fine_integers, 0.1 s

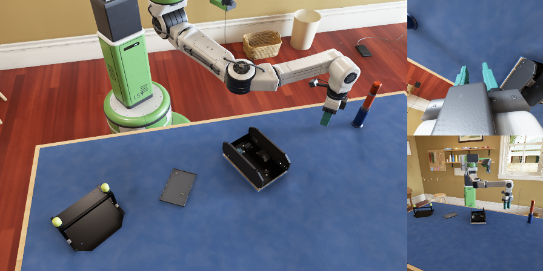R 932 259 913, 0 0 -100, 36 -93 0, 34. Base. Camera 1266 -676 1819, -49 44 -75, 67 74 0
93231,25939,91340,30868,5738,11,3448,0,0,0

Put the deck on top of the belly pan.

91435,21025,91321,31119,4115,-2,3265,2,11,4
